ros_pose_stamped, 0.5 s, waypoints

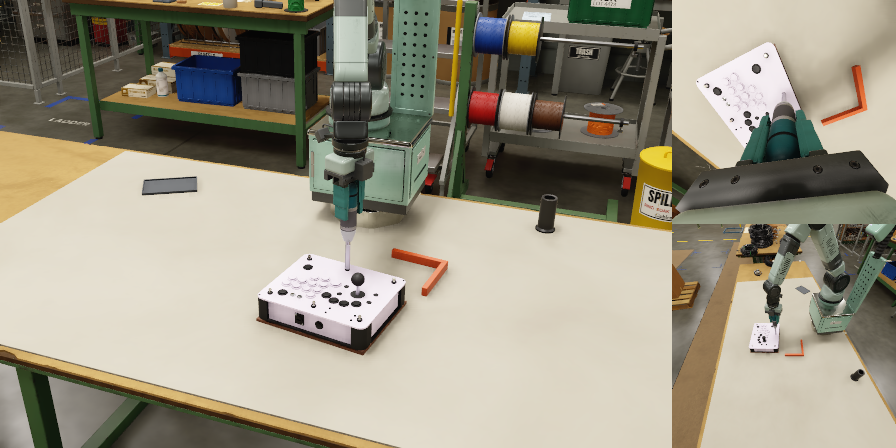R 393 80 196, 0 -1 -100, -93 37 0, 33. Camera 1645 509 829, -84 -31 -45, -34 94 0
pose: {position: {x: 0.3932, y: 0.0805, z: 0.1955}, orientation: {x: 0.563, y: -0.826, z: 0.003, w: 0.002}}
gripper: {position: 0.0333}

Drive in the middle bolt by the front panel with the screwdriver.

pose: {position: {x: 0.3924, y: 0.0811, z: 0.1923}, orientation: {x: 0.562, y: -0.827, z: 0.000, w: -0.001}}
gripper: {position: 0.0000}
